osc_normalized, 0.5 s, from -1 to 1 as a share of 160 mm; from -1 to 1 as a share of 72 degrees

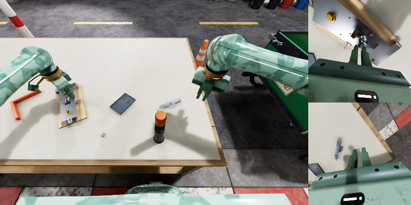R 486 -203 122, 0 0 -100, -51 -86 0, 14. L 563 411 50, 0 -1 -100, 65 76 -1, 11. Base. Camera 171 -1 525, 58 -1 -81, -1 -100 0

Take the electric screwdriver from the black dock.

[0.000, 0.000, 0.000, 0.000, 0.000, 0.000, 0.75, -0.040, -0.053, 0.178, 0.000, -0.001, -0.021, 0.75, 0.000, 0.000, 0.000]
